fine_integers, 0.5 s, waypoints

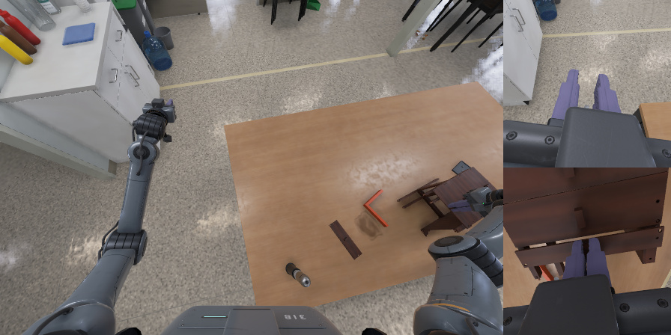R 325 -826 174, 0 0 -100, -90 -43 0, 7. L 709 342 338, 89 14 -44, 7 -98 -19, 22. Base. Head 0 68. Camera 217 0 865, 38 0 -93, 0 -100 0
32482,-82570,17419,26568,-16759,-8,682,70915,34200,33767,-25123,579,-15388,2182,0,0,0,11,11862

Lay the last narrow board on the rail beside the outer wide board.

32483,-82563,17125,26568,-16758,-8,32,70902,34206,33744,-25122,580,-15388,2182,0,-9,-1,9,11862
